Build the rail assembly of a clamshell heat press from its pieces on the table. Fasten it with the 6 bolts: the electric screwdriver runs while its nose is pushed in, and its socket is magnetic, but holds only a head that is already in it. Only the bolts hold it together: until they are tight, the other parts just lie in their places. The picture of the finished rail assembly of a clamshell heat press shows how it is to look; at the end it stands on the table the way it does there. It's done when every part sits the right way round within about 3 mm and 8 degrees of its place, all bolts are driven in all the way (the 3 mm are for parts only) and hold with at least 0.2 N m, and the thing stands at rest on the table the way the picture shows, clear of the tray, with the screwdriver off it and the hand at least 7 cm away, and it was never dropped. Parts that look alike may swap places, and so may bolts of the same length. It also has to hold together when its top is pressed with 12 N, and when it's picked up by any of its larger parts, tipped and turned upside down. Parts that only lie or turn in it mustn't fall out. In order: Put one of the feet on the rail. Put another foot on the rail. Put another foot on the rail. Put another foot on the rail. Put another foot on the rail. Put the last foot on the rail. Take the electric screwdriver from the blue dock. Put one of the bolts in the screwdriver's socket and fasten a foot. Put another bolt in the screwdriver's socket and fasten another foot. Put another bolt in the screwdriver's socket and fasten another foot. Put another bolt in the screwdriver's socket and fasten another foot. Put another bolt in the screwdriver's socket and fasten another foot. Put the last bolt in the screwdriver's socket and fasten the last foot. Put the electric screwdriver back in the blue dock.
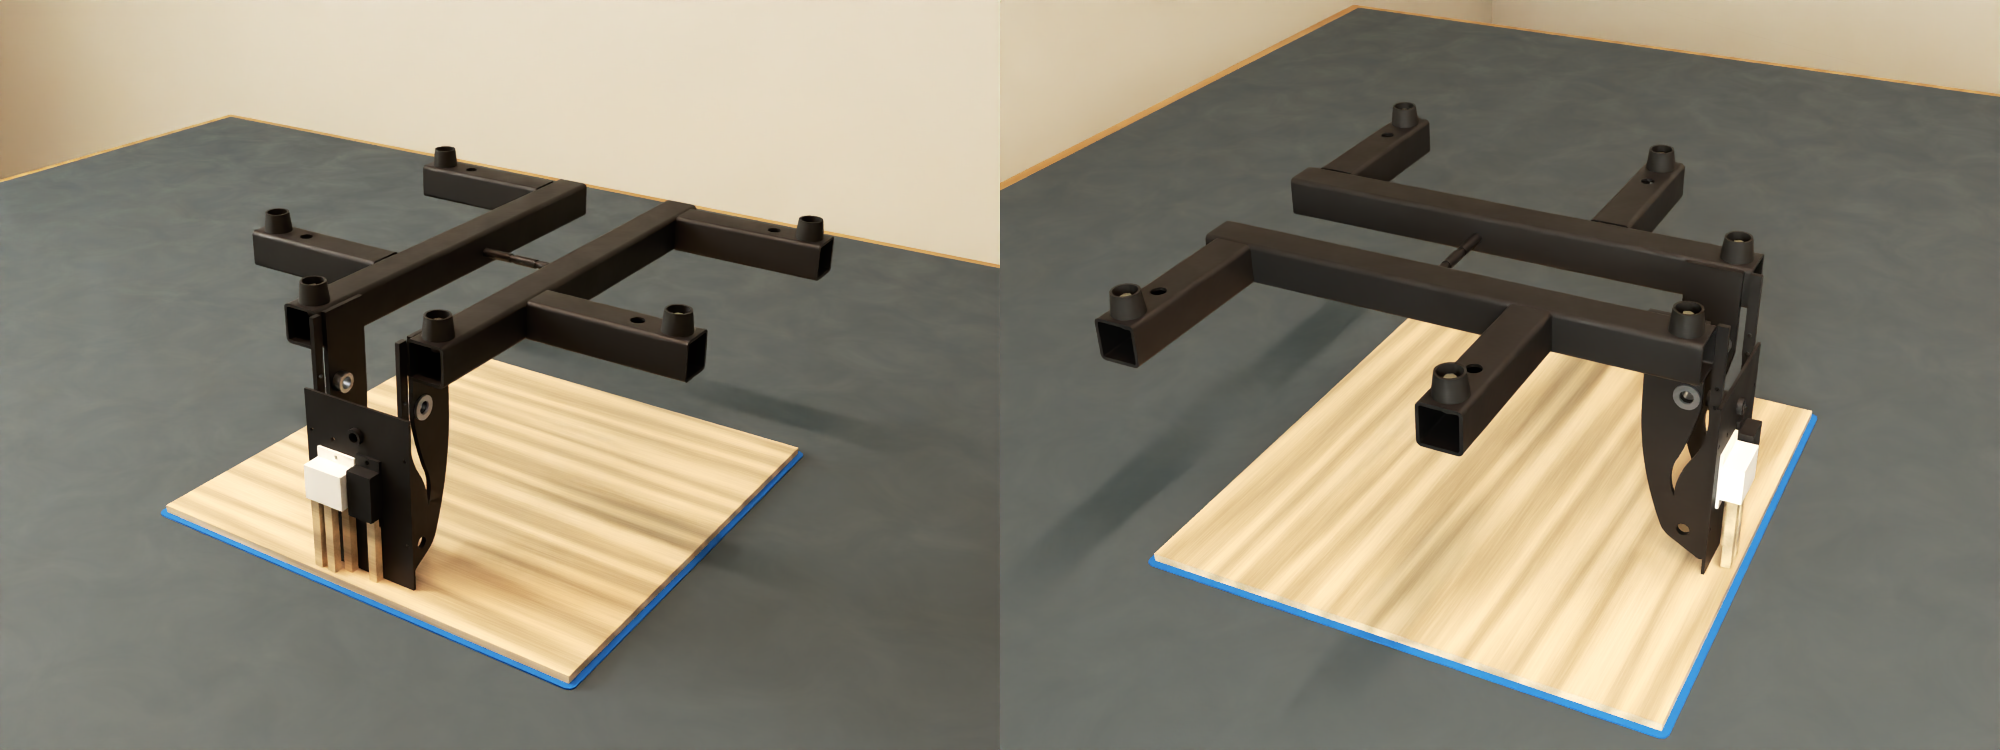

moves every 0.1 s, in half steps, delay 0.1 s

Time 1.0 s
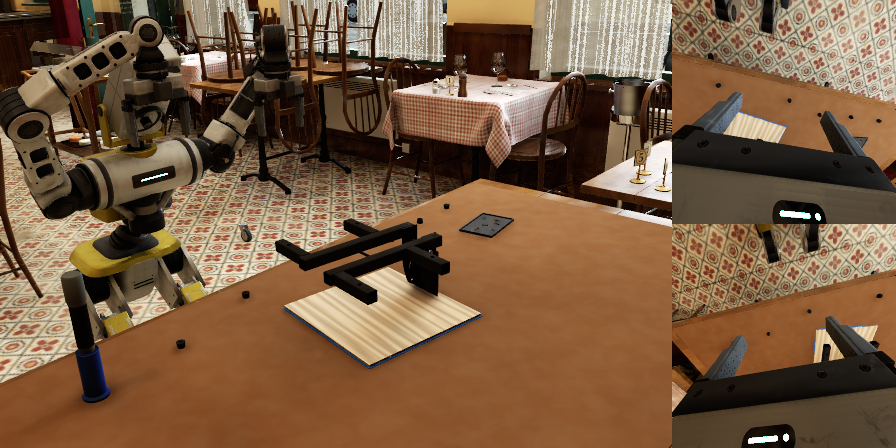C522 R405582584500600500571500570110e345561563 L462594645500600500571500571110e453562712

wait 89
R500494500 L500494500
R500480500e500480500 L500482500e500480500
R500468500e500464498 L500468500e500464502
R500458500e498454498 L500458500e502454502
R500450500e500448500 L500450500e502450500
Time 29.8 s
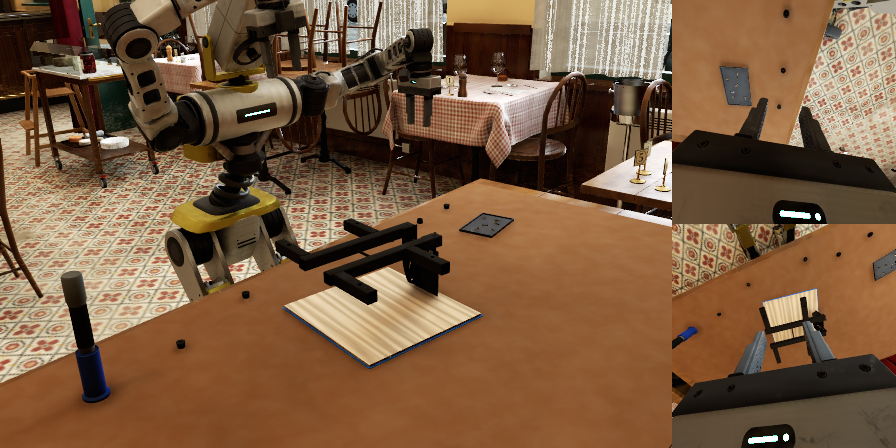C522 R472554586514598514583481552028e399529558 L552606685499600500431500573030e523571748

R511562507540540479500 L533572538
R511562507543540483500 L533574538500498498500
R511562507545538484500 L533574536
R511560507547534486500 L533574536
R513558507549532488500 L531576536
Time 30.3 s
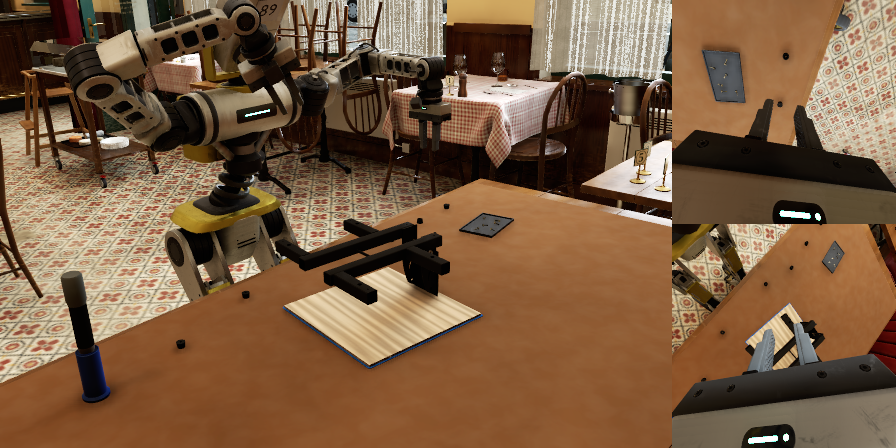C522 R475572588541582541588454505028e383546548 L561626695500600500431500572030e517568751

R513558507549530490500 L531576534500498500500
R513558507552528492500 L531574532
R513558509554526494500 L529576532
R513558509556524494500e471562492 L529576532
R513556509556520496500 L526574530
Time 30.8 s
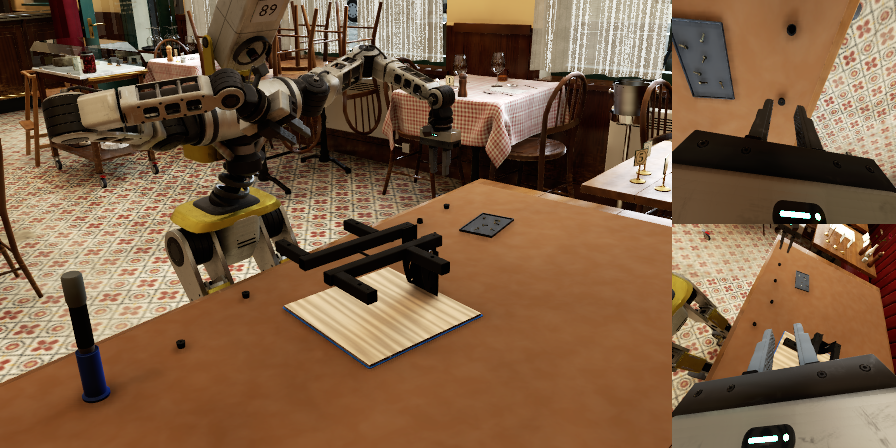C522 R478588590560552561580457458028e374565543 L569648704499600500430499571030e520569749

R513554509556516498500 L522570526
R515554511558514497500 L518562521
R517552513556512498500 L513554515
R519542515552506500500 L507546509500498500500
R522532518544502501500 L502540504
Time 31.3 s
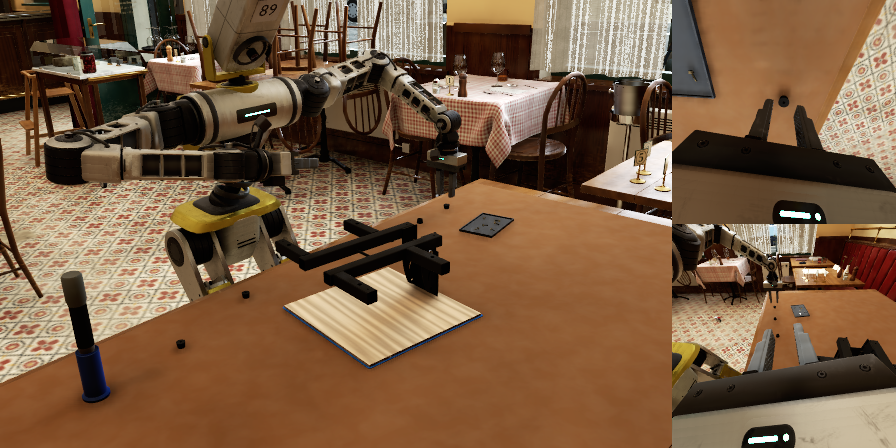C522 R483602593570514570571486431028e375585541 L575665710499600500430500571030e526573746

R520518519530502500500 L502530502
R515506517516502499500 L502520500
R509500511 L500512502
hold
hold
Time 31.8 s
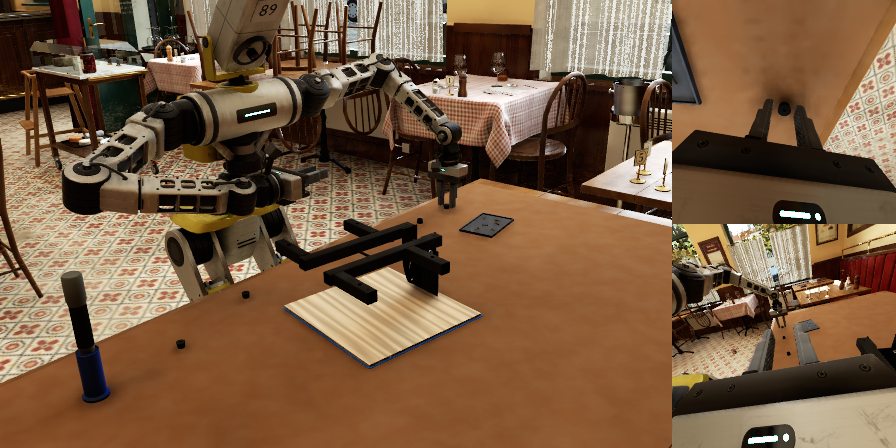C522 R487606597571500570570500429028e379592541 L575672711499600500429500571030e528575744

hold
hold
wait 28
L500500500500500500470
hold
L500500498
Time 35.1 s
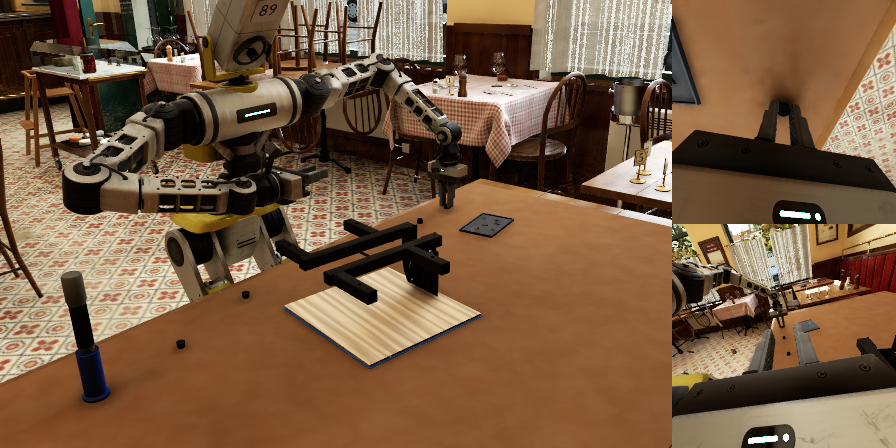C522 R487606597571500571571500429028e379592541 L575672710499600500429500571016e528574745

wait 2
L498484498498500502500
L496462494494500504500
L486444479489500511500
L471432458483500517500
L455430439480500522500e483496513
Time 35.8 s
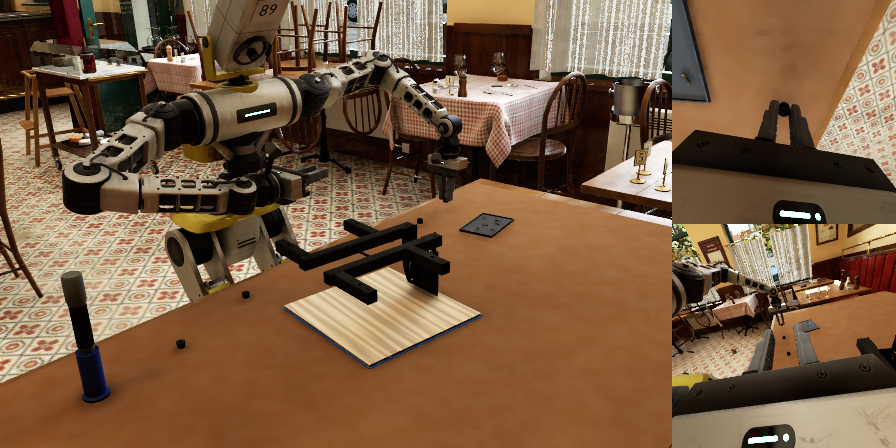C522 R487605597571500571571500429028e379592541 L572662707493600494430500571016e524572747

L446434430478500524500
L444440424476500524500
L442444420476500524500
L439448419476500524500
L437450417476500524500
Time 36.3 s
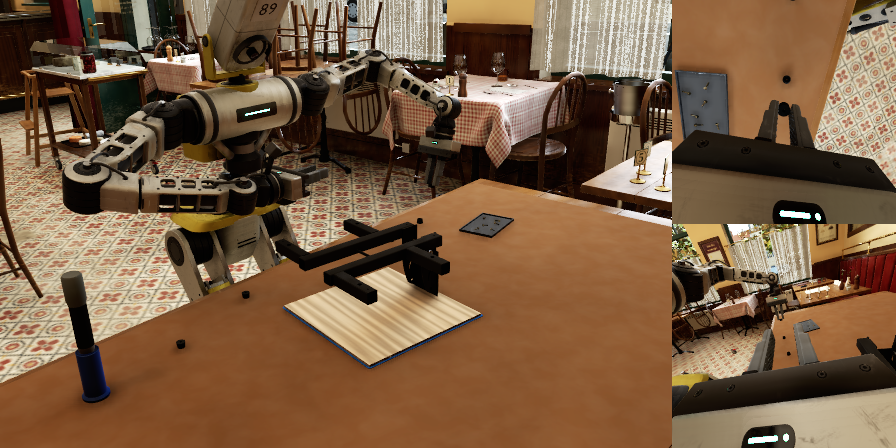C522 R487606597571500571571500429028e379592541 L557645687473592473430500571016e522572748

L437450415476500524500
L439452417476500524500
L439454419476500524500
L439456417476500524500
L437458417476500524500
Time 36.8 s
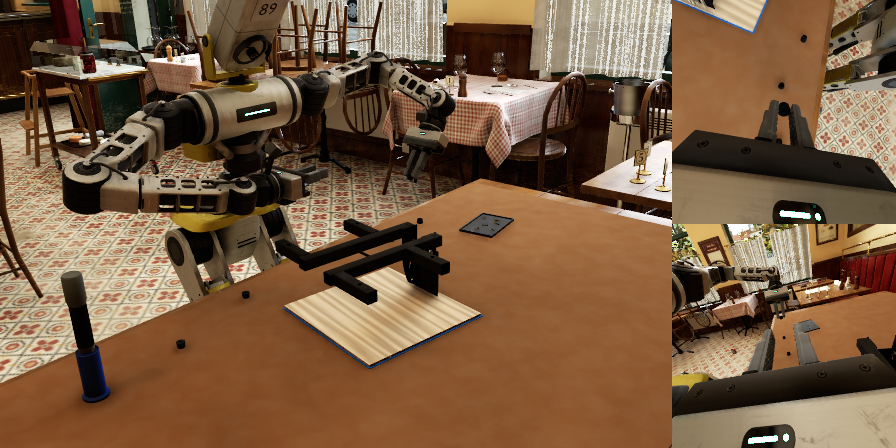C522 R487606597571500571571500429028e379592541 L540632664454576454430500571016e526574746

L437458417476500524500
L437460417476500524500
L437460415476500524500
L437460417476498524500
L437462419476498524500
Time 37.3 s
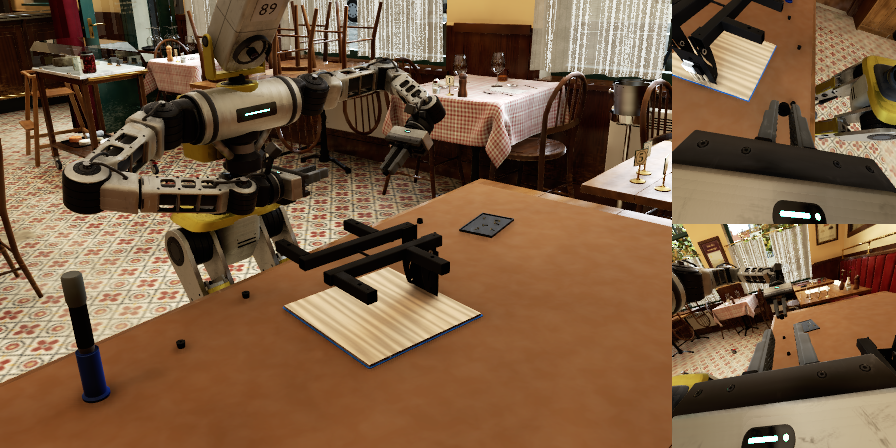C522 R487606597571500571571500429028e379592541 L522620640439551440430500571016e533579739

L437464417476500524500
L439464417476500524500
L439466419478500522500
L438470421477498520500
L442476428479498520500e529538438
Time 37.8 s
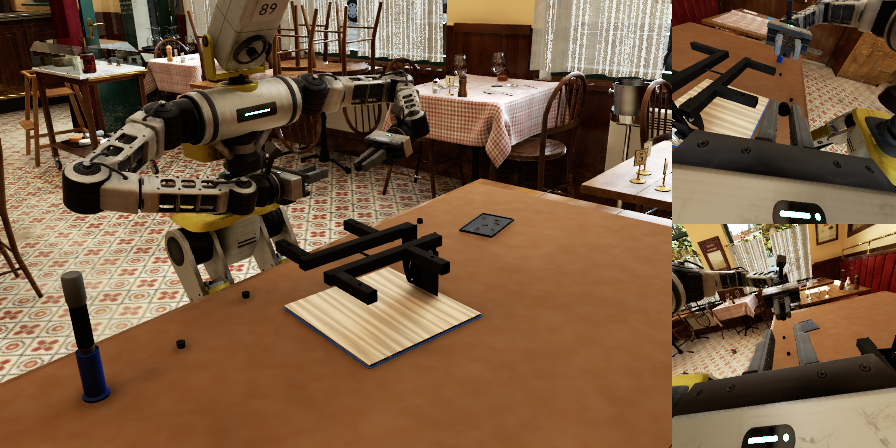C522 R487605597571500571571500429028e379592541 L505610617430522432430500571016e543589724

L449480440481498518500
L458484451483498515500
L465490459487500513500
L475496468491500507500
L480498477494500504500
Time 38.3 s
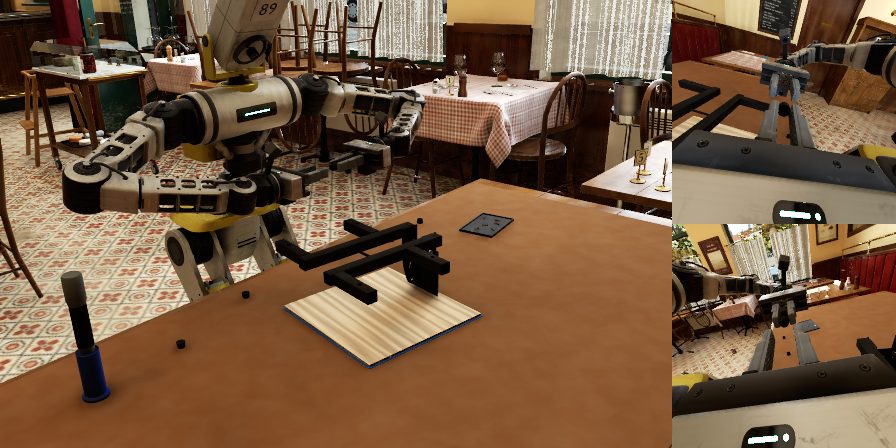C522 R487606597571500571571500429028e379592541 L492606603429501430430500571016e547599711

L487500489
L496500494
hold
hold
hold
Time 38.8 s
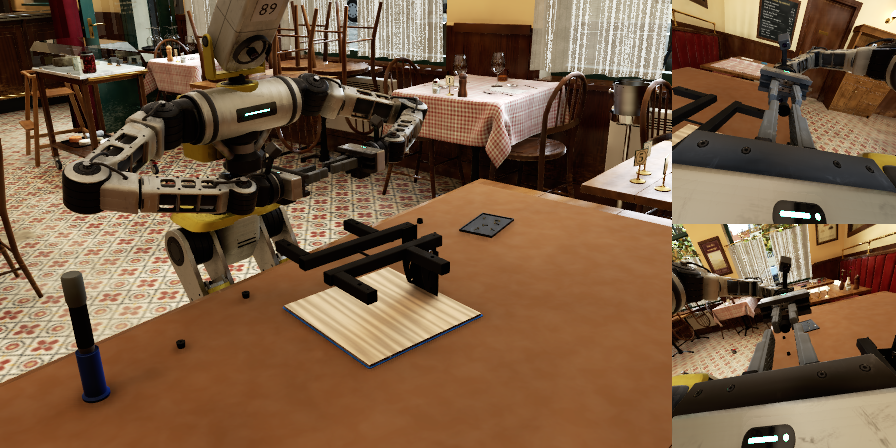C522 R487606597571500571571500429028e379592541 L490605600429499430430500571016e547601709

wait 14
R504500502
R511500507502498500500
R513500511
R513500509
R509500507
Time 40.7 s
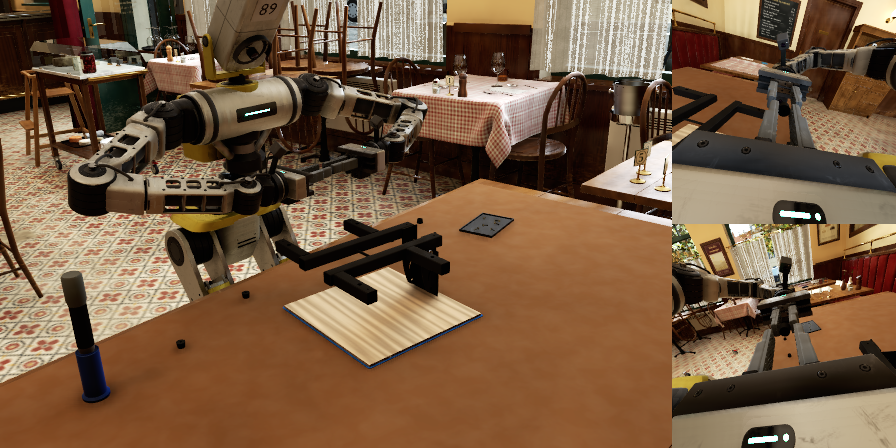C522 R489605599570499571571500430028e382593540 L490605600429499430430500571016e547601709

R506500506
hold
hold
R500500500500500500472
hold
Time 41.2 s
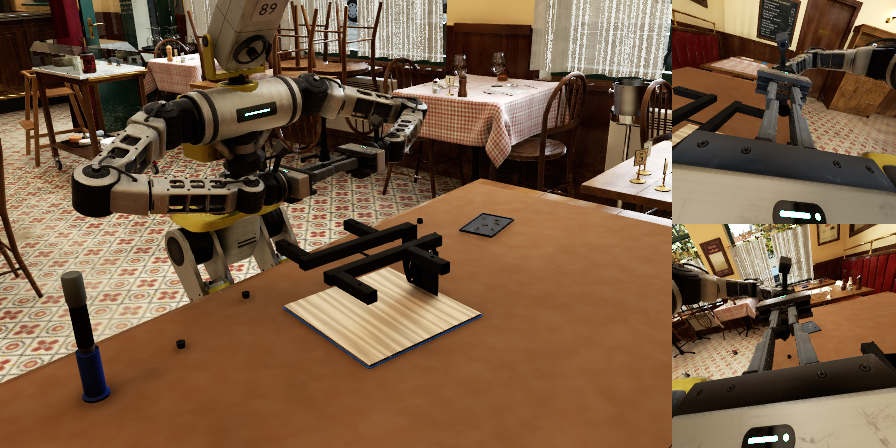C522 R490605600570499571571500430020e383593540 L490605600429499430430500571016e547601709

hold
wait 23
L500500500500500500515
L500500500500500500514
hold
hold
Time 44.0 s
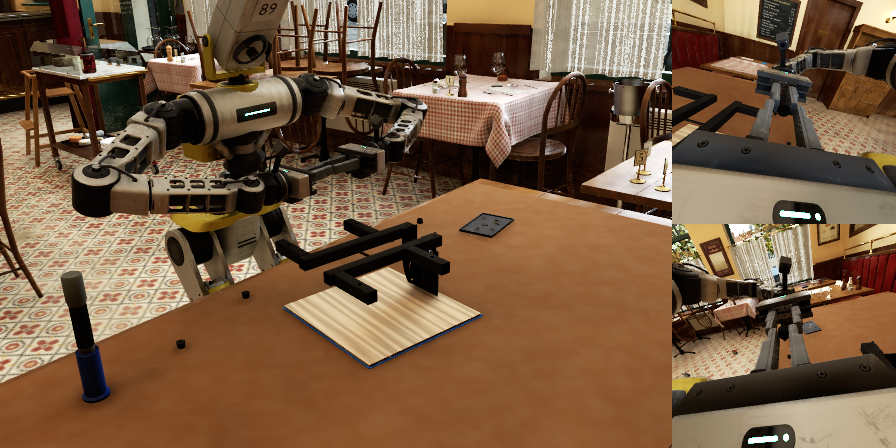C522 R490605600570499571571500430015e383593540 L490605600429499430430500571030e547601709

R498502498 L504500506502500498500
R489504489495500508500 L518502519504500498500
R480508481487500517500 L531510534511500493500
R476514474478500530500 L544532551527498482500
R475520468471500538500e490398501 L551552564538498471500
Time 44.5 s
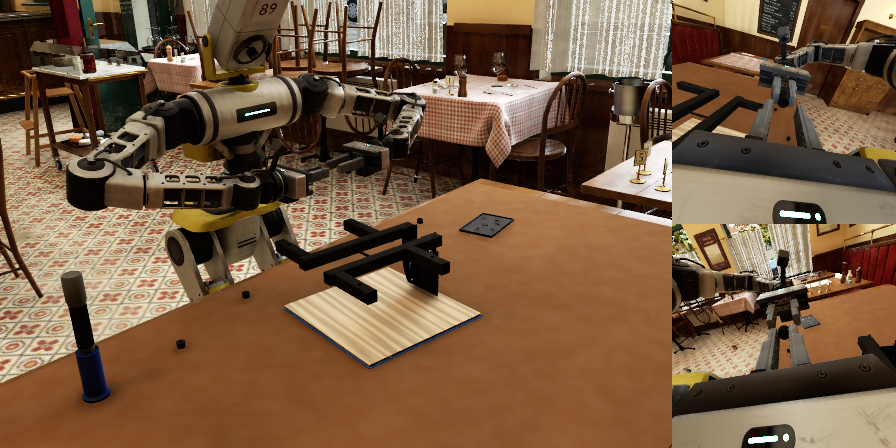C522 R487607597570510571571502430015e380584540 L495607606429508430429498571030e546593717

R475522466469502543500 L552564570545498466500e482444554
R475524464469502543500e505400512 L550574570547498466500
R475524462469504543500 L550580568549496466500
R477520458467504541500e513420517 L547580566547496464500
R475524460467504541500e517442515 L547584564547494462500
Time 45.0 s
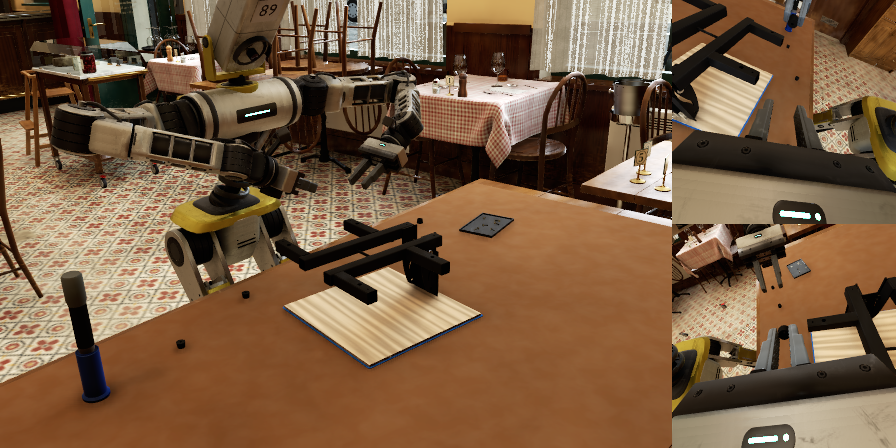C522 R480613587558555560567509426015e381559543 L509627625442557442425491566030e541584729

R475526460469506541500e521452512 L547586564547494462500
R475524460467508541500e527456512 L545586565547494462500
R473524458467508541500e531462510 L543584563545492462500
R473526458467508541500e537470507 L541584559543492462500
R473526460465508539500e543478505 L536580553539492465500
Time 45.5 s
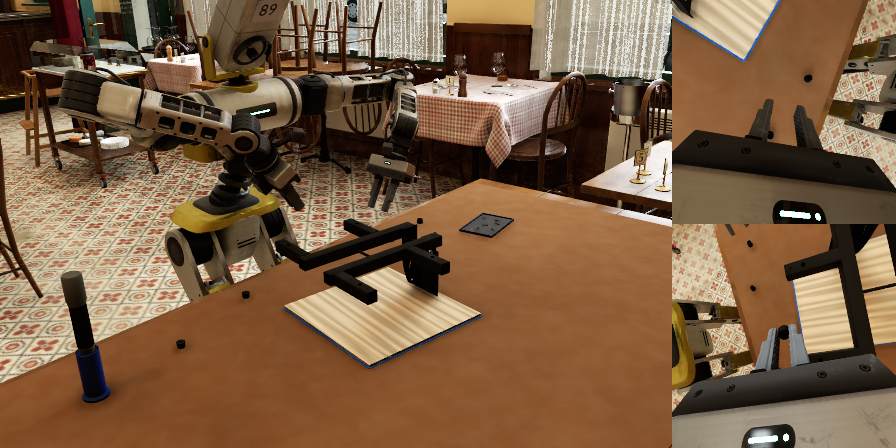C522 R472620575533588534559509419015e388548546 L522650643472592472418492557030e542585728

R475526462465508537500e546484504 L532572544536492467500
R475526466467508535500e550490502 L525564534530494472500
R480528472470506532500e552502498 L516554523522496478500
R486530481476506526500e548512494 L509544511515496485500e515514465
R493526491487504513500 L504534506507498491500
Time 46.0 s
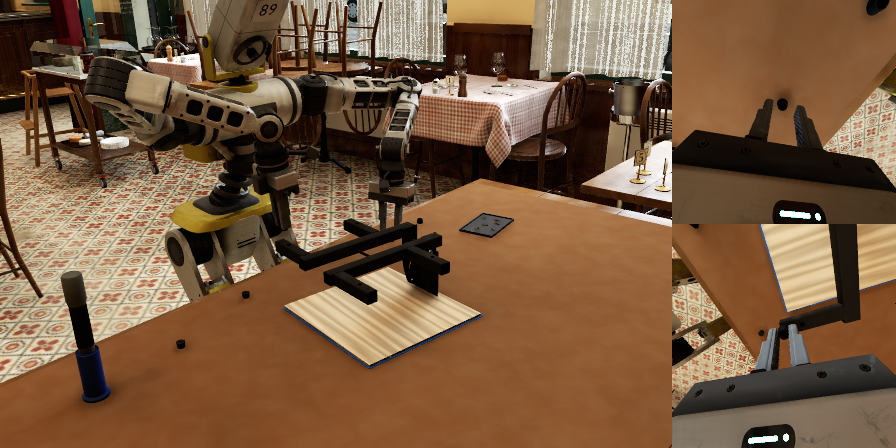C522 R466629566501600501550501413015e401547546 L529669653499600500413499550030e546590718

R498518498e509516491 L502522502
L498512500
hold
hold
hold
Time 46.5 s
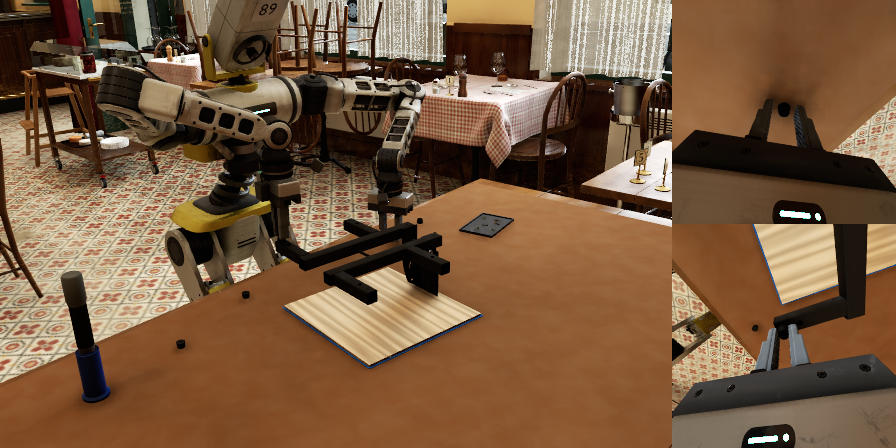C522 R466631565499600500550500413015e402549545 L529672653500600500413500550030e547590717

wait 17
R500502500
R500504500
R502504502
R502506502
hold
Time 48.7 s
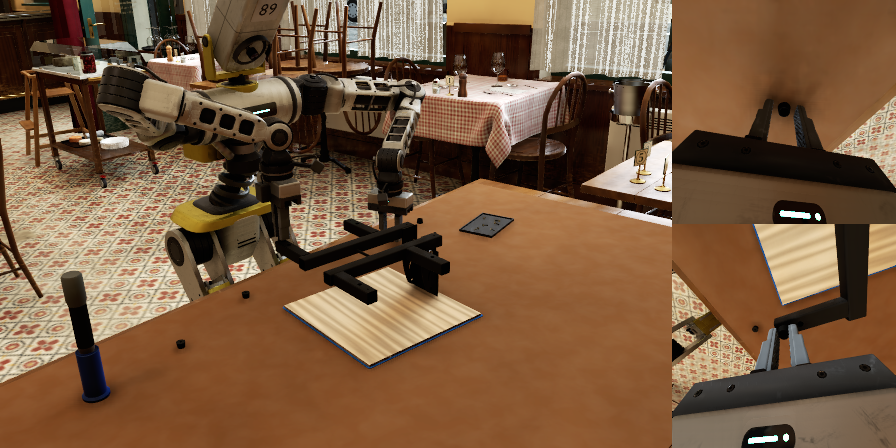C522 R466632566499600500550500413015e403549544 L529672653500600500413500550030e547590717

hold
R500502500
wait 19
R500500500500500500515 L500500500500500500470
hold
hold
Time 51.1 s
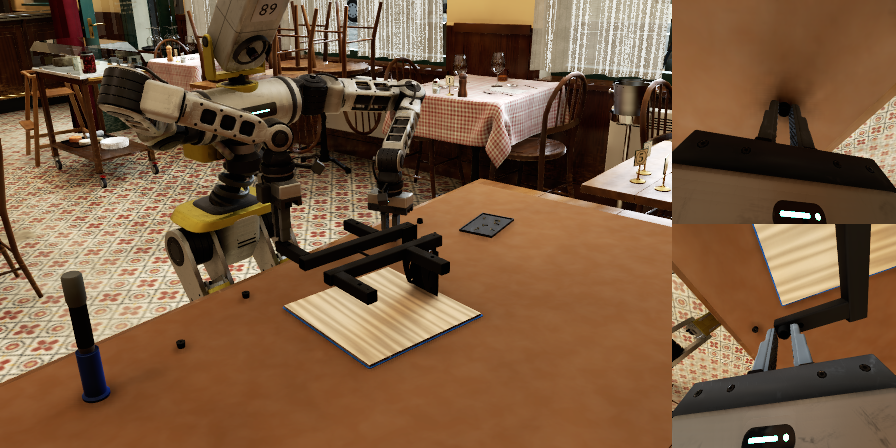C522 R466632566499600500550500413030e403550544 L529672653500600500414500550016e547590717

hold
R500490500 L500490498
R500470500 L500470494
R485466489500496500500 L492450481
R455482469500494500500 L481438461
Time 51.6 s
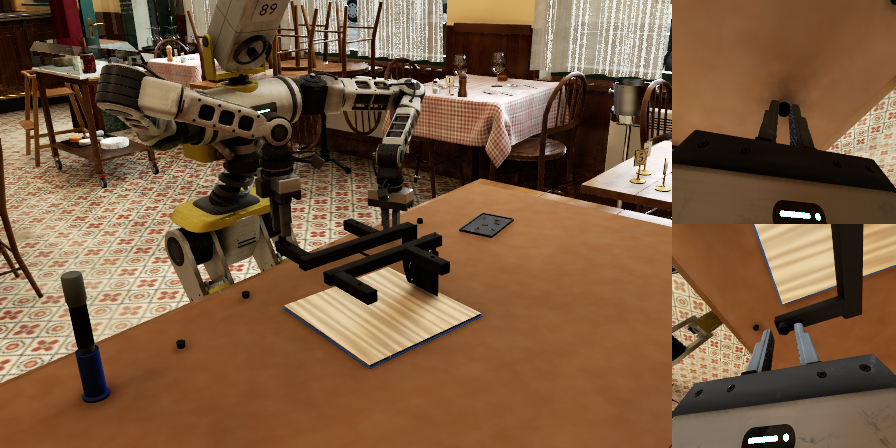C522 R463627564500600500552500414030e400548545 L528664650500600500413500550016e547589716

R432506453500492500500e415540489 L473432444
R426528448500490500500e405568485 L471432432
R426544450500490500500 L470436428
R426550450500490500500e414568503 L468438426
R428554450500490500500 L466440424
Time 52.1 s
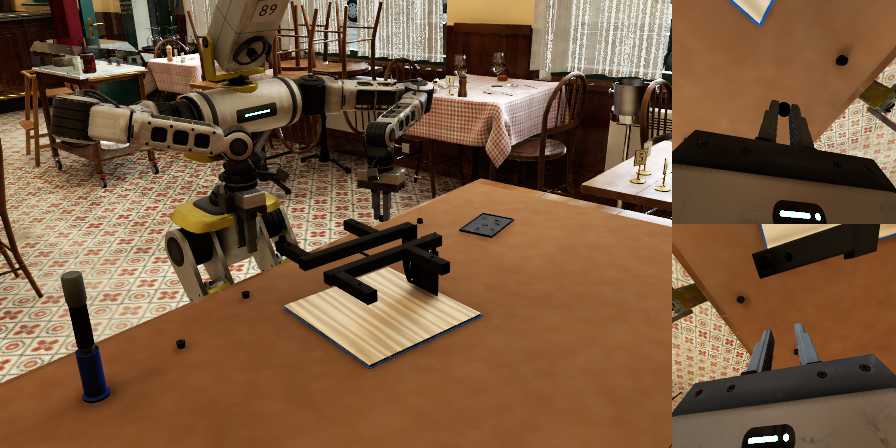C522 R445635551500600500558500419030e375564543 L520648633500600500413500550016e553586696

R428558450500490500500e425562520 L466444420
R432558451498490502500 L466448420
R434560451498492502500 L465450418
R436564455500492500500e452538526 L467454418e483472407
R441564459500490500500 L465458418500500500500
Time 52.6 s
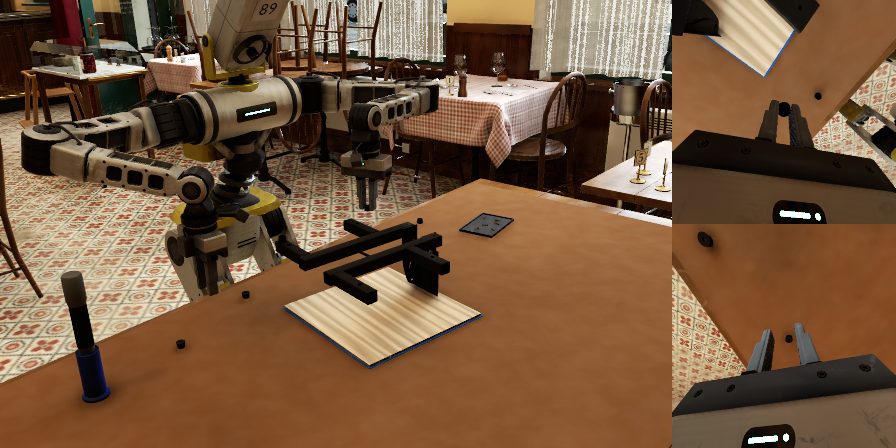C522 R426652538500600500565500424030e358577549 L511633610500600501413500550016e551580670

R447560462500490500500 L466464424
R457556467500492500500 L471474432
R468552476500494500500 L475490444
R481546483498496500500 L481508457
R491538493 L488518473
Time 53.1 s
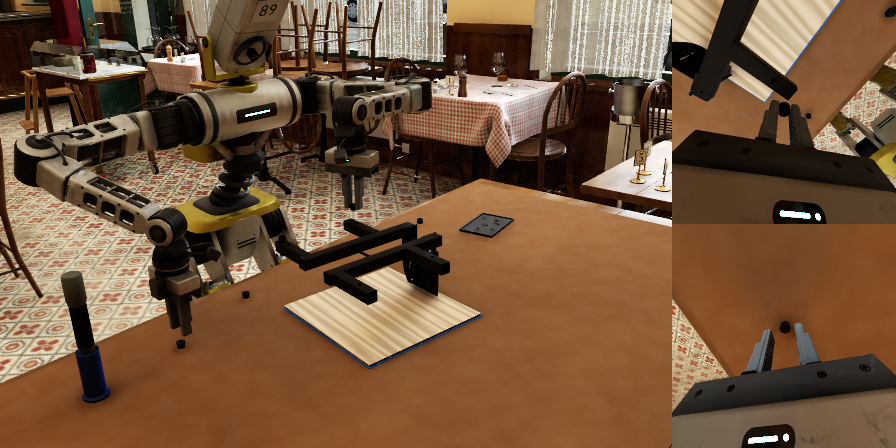C522 R415667530500600500571500429030e354581552 L503628593500600501413500550016e544577652

R498528498 L495522488
R500516500 L498518498
R500506500
R500502500
hold
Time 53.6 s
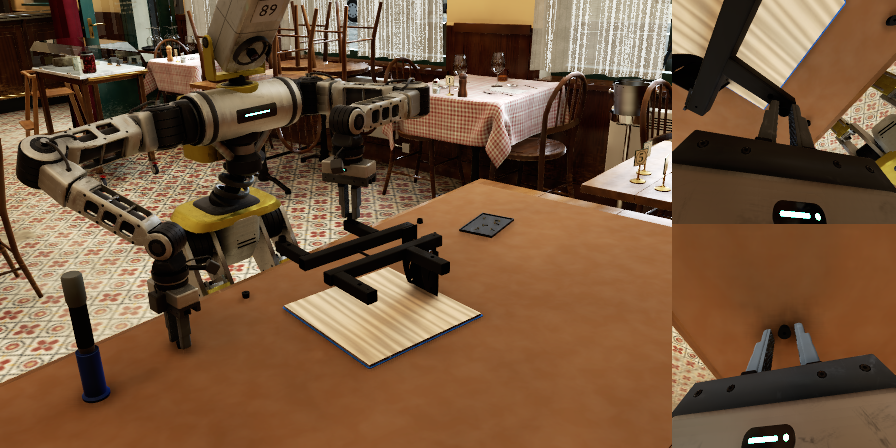C522 R415671530500600500571500429030e356582551 L502632592500600501413500550016e543579651

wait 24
L500502500
L500504498
L498506498
L498506500
L500504500
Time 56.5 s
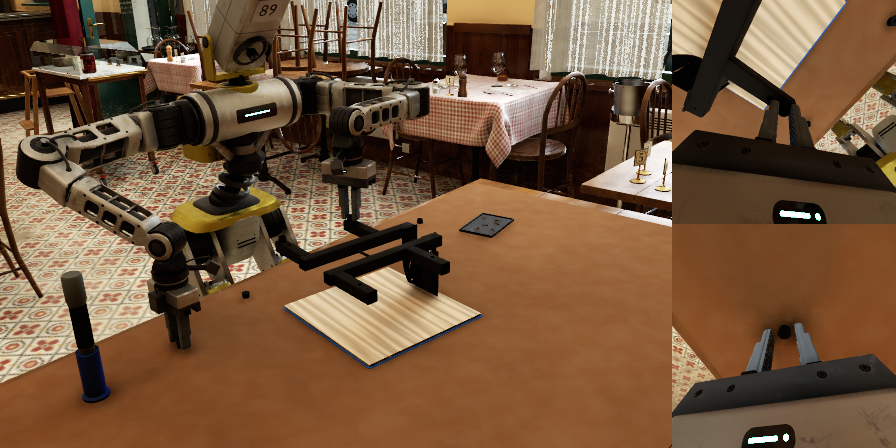C522 R415671530500600500571500429030e356582551 L502633591500600501413500550016e543580650

L500502500
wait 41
R500500500500498500470 L500502500500500500515
L500502500500500500514
hold
hold
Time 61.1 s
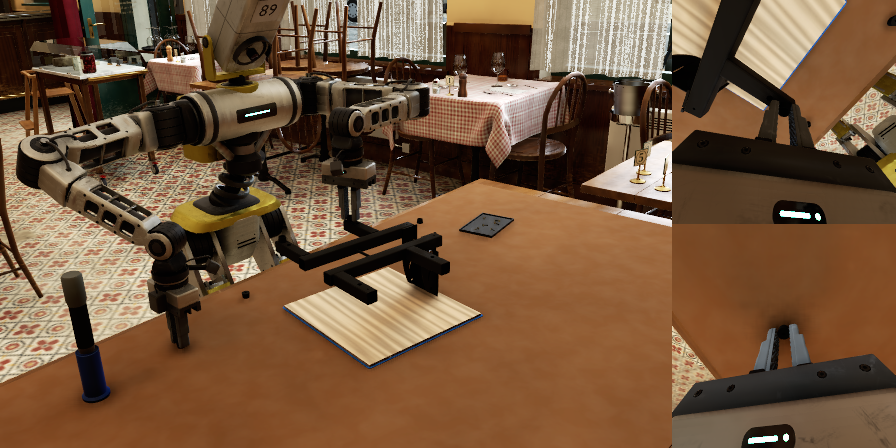C522 R415671530500600499571500430016e356582551 L502633591500600500413500550016e543580651

hold
hold
R502494500502500498500 L500494500
R504476504506500494500 L500480500
R513456507513500487500 L500468498496500504500
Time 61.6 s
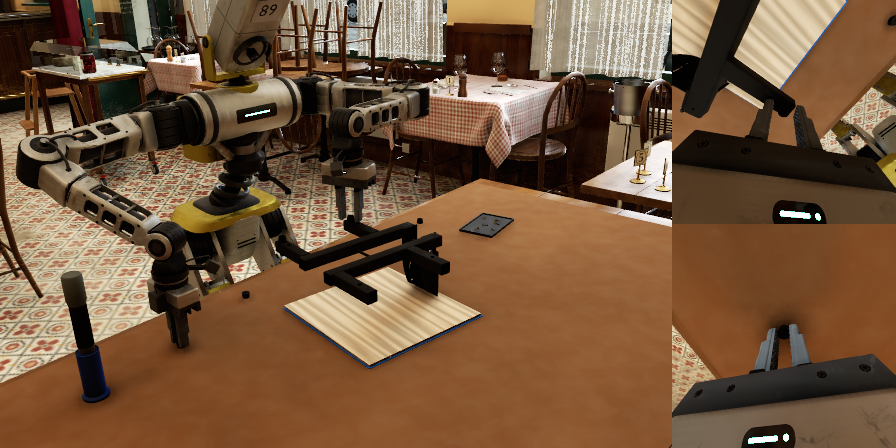C522 R416669530502600501571500430016e354582552 L502631591500600501413500550030e543579651

R532438520524500478500 L496466494483502515500
R550428528532500469500 L493468491472506526500
R565424535535500463500 L495470490466508533500
R573424540539500463500 L495470488463506535503
R577424540539500463500 L493470489463506535500
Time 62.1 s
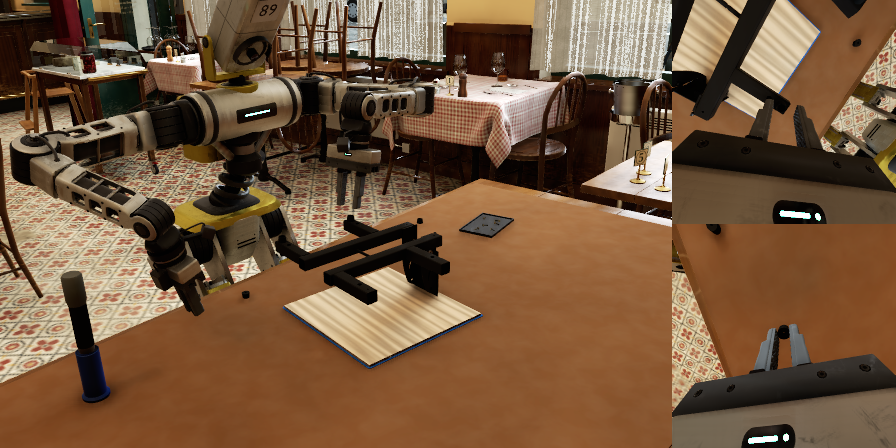C522 R430650538530591530571500430016e352581554 L500622589476594476417493555032e549583664

R580428542539500461500 L493470489463506535496
R580432542539502461500 L495470488461506533500
R580432544539502461500 L497468488461506533500
R580432544539500461500 L495466488461506533500
R578432544539500461500 L495466488461504533500
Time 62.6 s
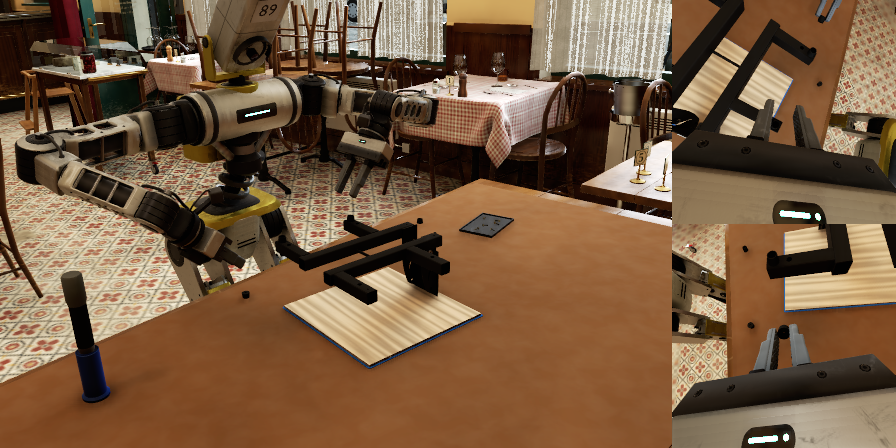C522 R450632549556562556571500429016e358580549 L499615586450570450423489563028e551595680

R578432542539500461500 L497464488461504533500
R578432542539500463500 L497462488460504531500
R578432542539500463500 L497464490460502531500
R576434542539502461500 L499464490460502531500
R571438540537502463500e551524480 L499464490458502531500
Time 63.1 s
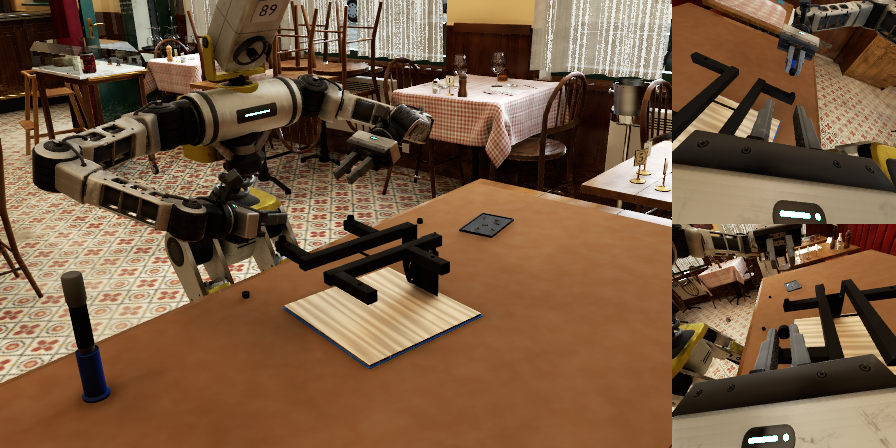C522 R471613560569515570571500430016e369584543 L498604583432529433428492569028e547610689

R565442539535500465500 L497462490458500531500e464570503
R557446534532500469500 L499462492458500531500
R549456530526502474500 L497464490458500531500
R538468527522502478500 L495472488460500531500
R530474524517500483500 L493478487466498527500
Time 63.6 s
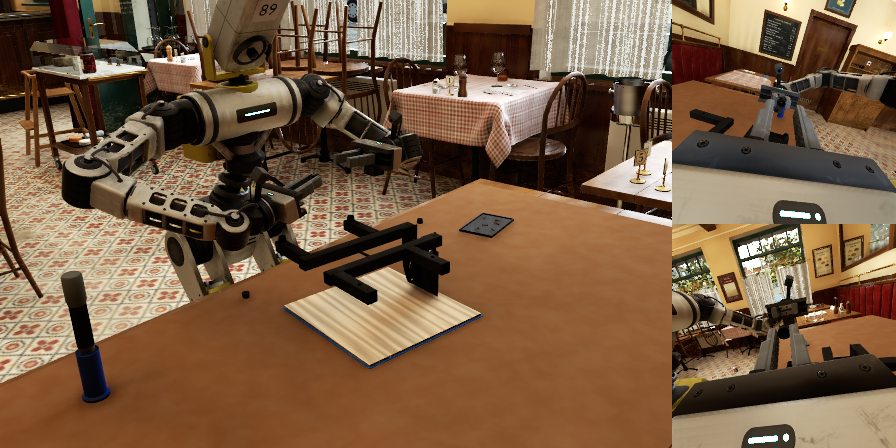C522 R487599570568474568571500429016e383592540 L498594580431481431430498571028e534631686

R522482520509500491500 L491492489479498516500
R515490515506500496500 L491500491491500507500
R507496508 L494502494
hold
hold
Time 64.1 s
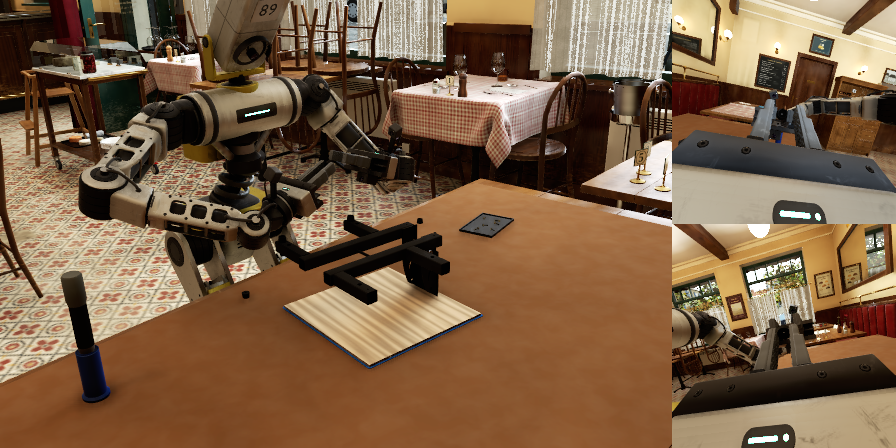C522 R492596574566464566571500429016e386595540 L496593578434464434429500571028e527637682

hold
hold
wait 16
L498500498
L491504493
L487508487502498500500
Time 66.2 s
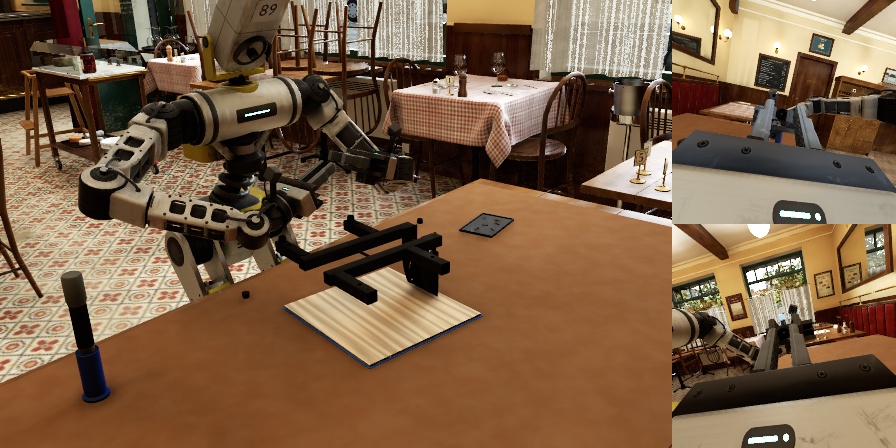C522 R492596574566464566571500429016e386595540 L495593577434464434429500571028e527637681

L487508487
L489504491
L493504492
hold
L498500498
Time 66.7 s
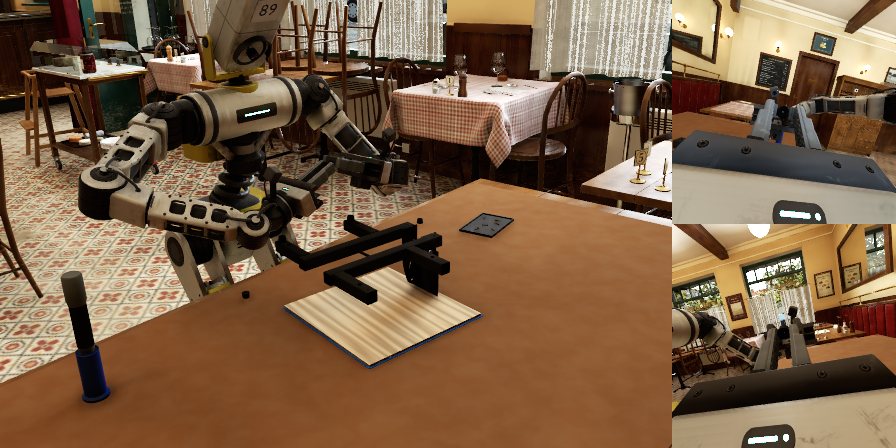C522 R492596574566464566571500429016e386595540 L493594575434465433429500570028e526637680

L500500500500500498472
L500500500
L500500500500500500500
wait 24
R500500500500500500514
hold
